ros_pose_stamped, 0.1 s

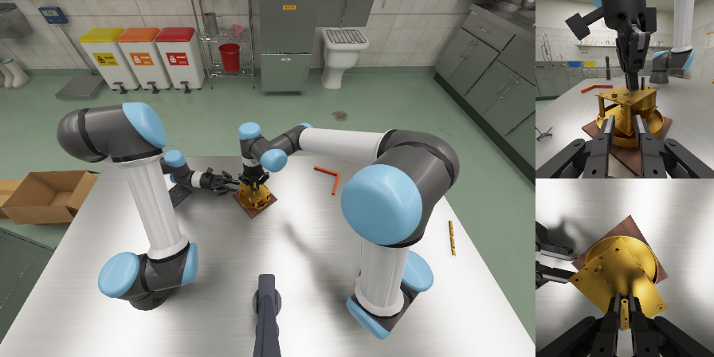R 427 47 111, -11 -2 -99, 5 -100 1, 9. L 465 147 63, -21 -98 0, -98 21 -2, 27. Camera -86 -1 856, 60 -1 -80, -2 -100 0
right_pose: {position: {x: 0.4273, y: 0.0465, z: 0.1112}, orientation: {x: 0.998, y: 0.025, z: -0.056, w: 0.008}}
right_gripper: {position: 0.0091}
left_pose: {position: {x: 0.4647, y: 0.1470, z: 0.0634}, orientation: {x: 0.439, y: -0.555, z: 0.450, w: 0.545}}
left_gripper: {position: 0.0275}

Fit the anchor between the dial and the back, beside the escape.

right_gripper: {position: 0.0233}
left_pose: {position: {x: 0.4646, y: 0.1469, z: 0.0634}, orientation: {x: 0.439, y: -0.555, z: 0.450, w: 0.545}}
